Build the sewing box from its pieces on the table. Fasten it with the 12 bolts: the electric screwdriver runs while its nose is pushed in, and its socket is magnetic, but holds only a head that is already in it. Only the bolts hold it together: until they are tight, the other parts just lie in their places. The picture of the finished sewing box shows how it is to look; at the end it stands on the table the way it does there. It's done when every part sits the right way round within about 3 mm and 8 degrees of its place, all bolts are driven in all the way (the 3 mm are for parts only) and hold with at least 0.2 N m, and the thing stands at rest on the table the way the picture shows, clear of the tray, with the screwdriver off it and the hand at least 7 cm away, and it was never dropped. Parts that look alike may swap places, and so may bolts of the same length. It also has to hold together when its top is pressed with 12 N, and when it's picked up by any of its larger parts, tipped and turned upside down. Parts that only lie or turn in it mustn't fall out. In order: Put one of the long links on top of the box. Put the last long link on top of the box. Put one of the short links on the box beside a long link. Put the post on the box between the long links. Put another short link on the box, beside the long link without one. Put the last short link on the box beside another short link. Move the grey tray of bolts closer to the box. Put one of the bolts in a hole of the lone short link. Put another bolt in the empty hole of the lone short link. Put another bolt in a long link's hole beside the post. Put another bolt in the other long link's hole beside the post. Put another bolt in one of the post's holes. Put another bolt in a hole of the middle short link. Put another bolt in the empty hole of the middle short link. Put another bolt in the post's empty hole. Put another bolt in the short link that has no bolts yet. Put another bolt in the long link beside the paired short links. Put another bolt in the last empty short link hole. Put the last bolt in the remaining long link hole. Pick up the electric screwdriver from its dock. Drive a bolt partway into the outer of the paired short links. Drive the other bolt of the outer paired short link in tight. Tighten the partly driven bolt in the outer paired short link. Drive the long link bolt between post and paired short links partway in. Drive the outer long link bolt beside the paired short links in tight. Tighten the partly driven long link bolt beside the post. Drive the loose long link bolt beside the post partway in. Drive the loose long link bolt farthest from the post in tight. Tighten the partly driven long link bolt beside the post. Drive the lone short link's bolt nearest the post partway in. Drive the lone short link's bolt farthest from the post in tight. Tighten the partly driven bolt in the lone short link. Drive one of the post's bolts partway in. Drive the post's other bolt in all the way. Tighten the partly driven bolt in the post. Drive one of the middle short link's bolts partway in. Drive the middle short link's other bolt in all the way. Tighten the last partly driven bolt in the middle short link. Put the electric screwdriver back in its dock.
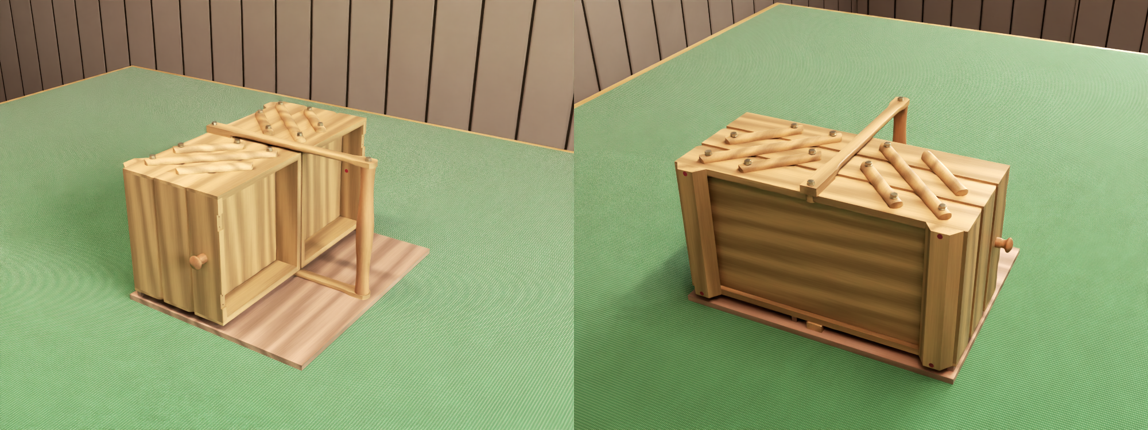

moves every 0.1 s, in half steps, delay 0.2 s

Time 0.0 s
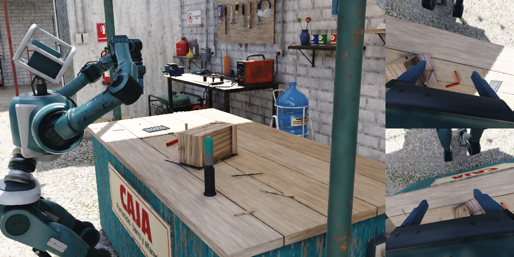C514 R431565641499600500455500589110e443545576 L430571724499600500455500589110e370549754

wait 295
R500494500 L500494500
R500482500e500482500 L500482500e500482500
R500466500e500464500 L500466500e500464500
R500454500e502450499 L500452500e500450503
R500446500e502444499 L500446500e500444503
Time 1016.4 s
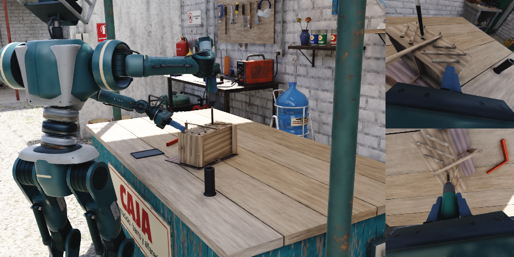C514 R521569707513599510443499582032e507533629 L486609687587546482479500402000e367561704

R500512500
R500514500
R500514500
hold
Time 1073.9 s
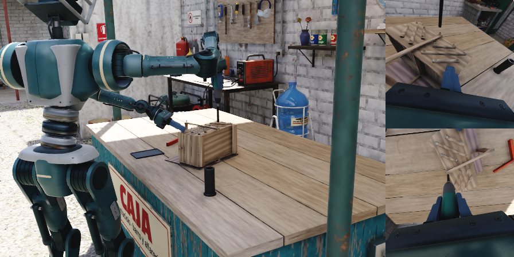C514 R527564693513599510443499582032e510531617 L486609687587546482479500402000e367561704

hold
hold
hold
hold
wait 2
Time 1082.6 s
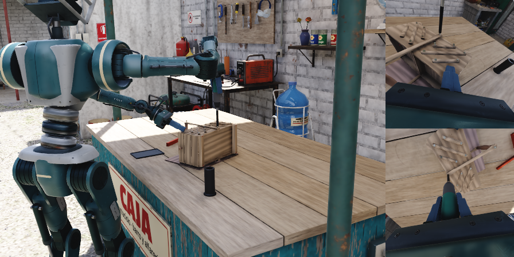C514 R526568692514599508455500589032e510533616 L486609687587546482479500402000e367561704

R500502500500540500500
R500502500501540502500
R500502500501538502500
R500502500501528502500
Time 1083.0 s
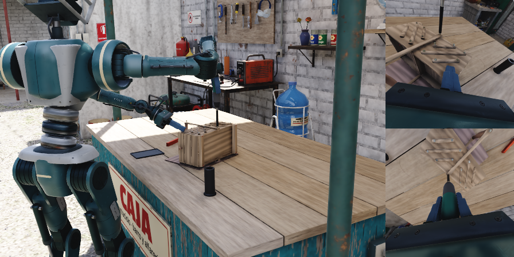C514 R525569692517599503483500599032e509533619 L486609687587546482479500402000e367561704

hold
R500500500501490502500
R498498501501472502500
R498498501501462502500
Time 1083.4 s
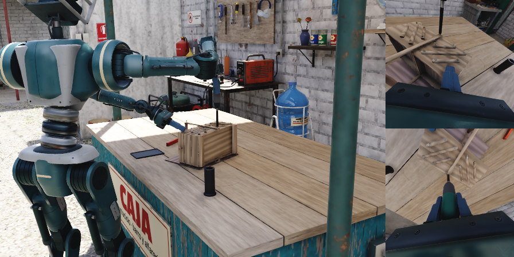C514 R525569692517599501492500600032e509533620 L486609687587546482479500402000e367561704

R498498501500460500500
R500498500500460500500
R500498500501462502500
R502498499501462502500
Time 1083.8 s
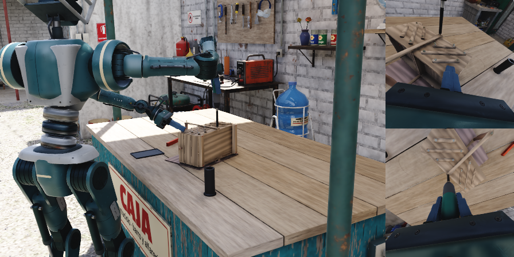C514 R526569692516599506465500594032e509533617 L486609687587546482479500402000e367561704

R501498502501464502500
R501498502500476500500
hold
R500498500500498500500
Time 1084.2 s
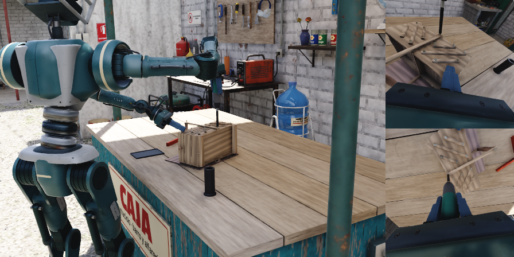C514 R526569693513599510444499583032e510533615 L486609687587546482479500402000e367561704

hold
hold
hold
hold
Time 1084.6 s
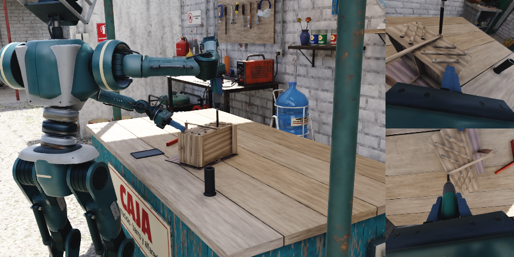C514 R526569693513599510443499582032e510533615 L486609687587546482479500402000e367561704

hold
hold
hold
hold
hold
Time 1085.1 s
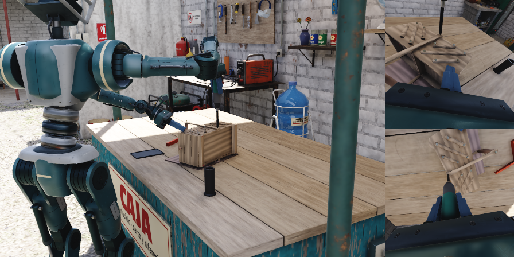C514 R526569693513599510443499582032e510533615 L486609687587546482479500402000e367561704

R499500498
R500500497
R502500496
R503500497
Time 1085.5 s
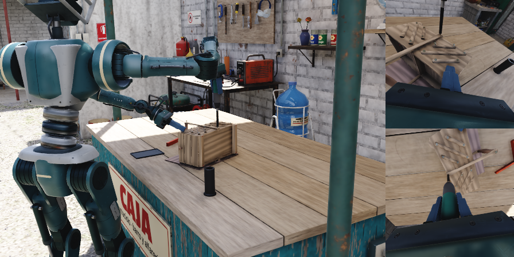C514 R526569692513599510443499582032e510533615 L486609687587546482479500402000e367561704

R503500500
R503500503
R500500506
hold
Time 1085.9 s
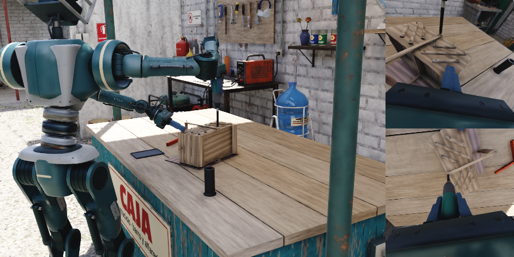C514 R526569692512599510443499582032e510533615 L486609687587546482479500402000e367561704

R497500503
R497502500
hold
R500502497
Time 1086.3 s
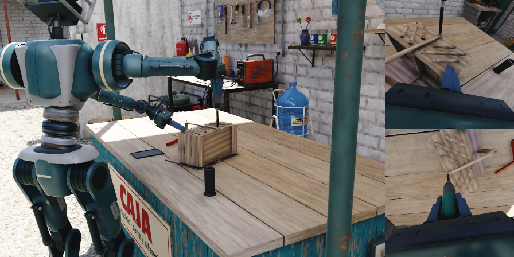C514 R526569693513599509443500582032e510533615 L486609687587546482479500402000e367561704

R500502497
R502502496
R503502497
R503502500
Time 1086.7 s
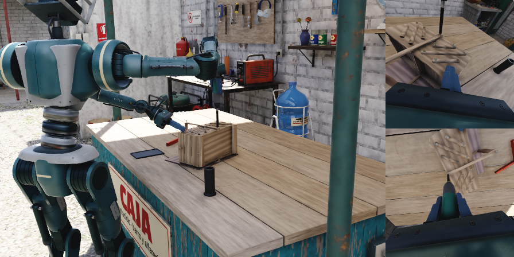C514 R526569692513599510443499582032e510533614 L486609687587546482479500402000e367561704

R501502502
R500502503
hold
hold
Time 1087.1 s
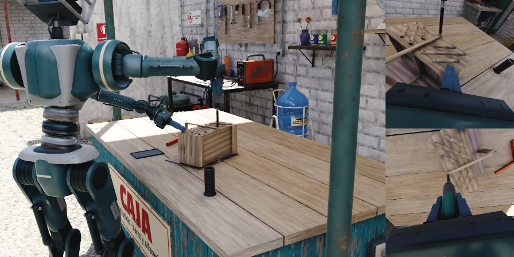C514 R526569692513599510443499582032e510533615 L486609687587546482479500402000e367561704

hold
hold
hold
hold
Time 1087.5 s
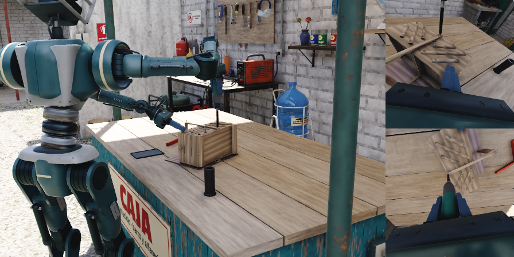C514 R526569692513599510443499582032e510533615 L486609687587546482479500402000e367561704

hold
hold
hold
hold
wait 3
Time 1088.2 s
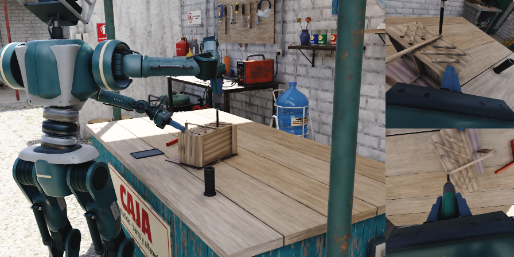C514 R526569692513599510443499582032e510533615 L486609687587546482479500402000e367561704

R500506500
R500508500
R500510500
R501510502
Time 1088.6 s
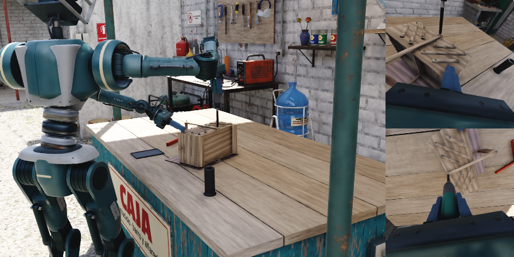C514 R526569692513599510443499582032e510533615 L486609687587546482479500402000e367561704

R501512502
R501512502
R501512502
hold
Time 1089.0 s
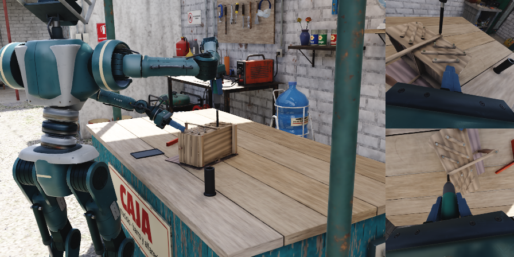C514 R526570692513599510443499582032e510533615 L486609687587546482479500402000e367561704

hold
R501512502
hold
hold
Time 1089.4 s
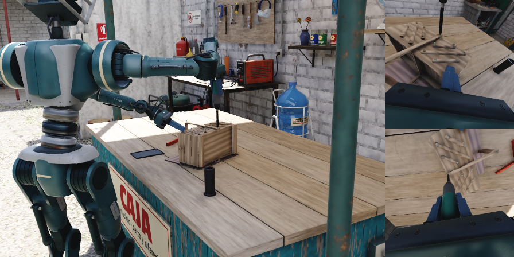C514 R526570692513599510443499582032e510533615 L486609687587546482479500402000e367561704

hold
hold
hold
hold
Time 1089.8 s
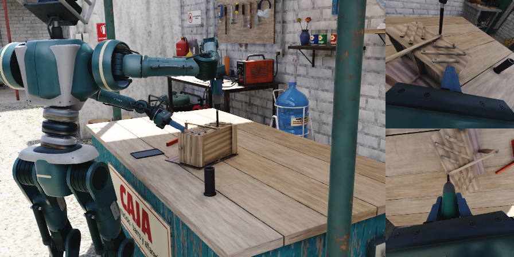C514 R526570693513599510443499582032e510533615 L486609687587546482479500402000e367561704

hold
hold
hold
hold
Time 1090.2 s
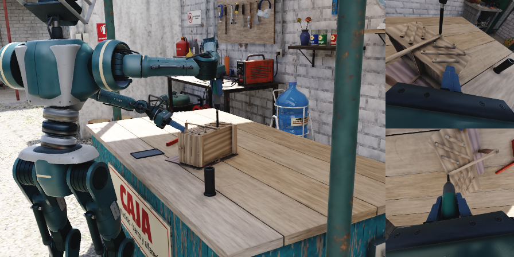C514 R526570693513599510443499582032e510533615 L486609687587546482479500402000e367561704

R500510500
R500506500
R502498499
R503492500
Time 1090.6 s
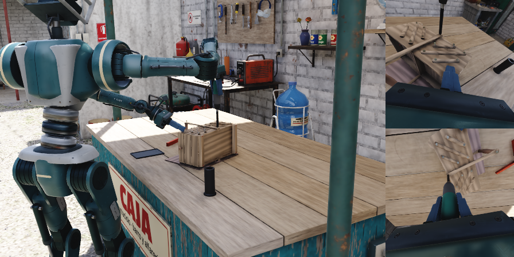C514 R526570692513599510443499582032e510533615 L486609687587546482479500402000e367561704

hold
hold
hold
hold
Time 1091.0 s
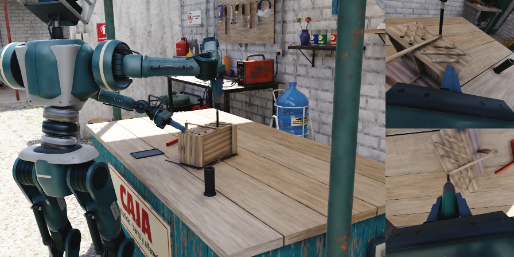C514 R526570692513599510443499582032e510533615 L486609687587546482479500402000e367561704

hold
R500498500
hold
R500496500
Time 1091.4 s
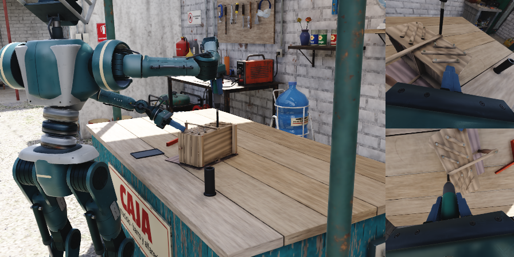C514 R526570692513599510443499582032e510533615 L486609687587546482479500402000e367561704

R500484500
R500470500
R497464503
R491474508
